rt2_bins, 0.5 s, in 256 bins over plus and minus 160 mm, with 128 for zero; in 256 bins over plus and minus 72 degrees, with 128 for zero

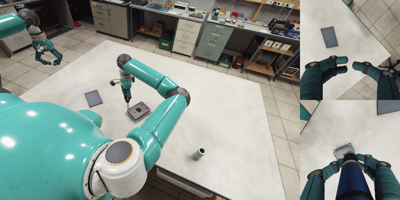R 442 -13 941, 3 1 -100, 71 71 3, 27, tips 0 -22 145, 12 21 146, -12 22 146. L 377 419 1052, -1 1 -100, -64 77 1, 9, tips 0 14 129, 12 -12 130, -12 -12 130. Base. Camera -33 -307 1530, 64 20 -74, 38 -92 8

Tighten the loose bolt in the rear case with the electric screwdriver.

0 128 128 125 128 128 128 231 128 128 128 128 128 128 128 128 128 128 128 128 128 128 128 237 128 128 128 128 128 128 128 128 128 128 128 128
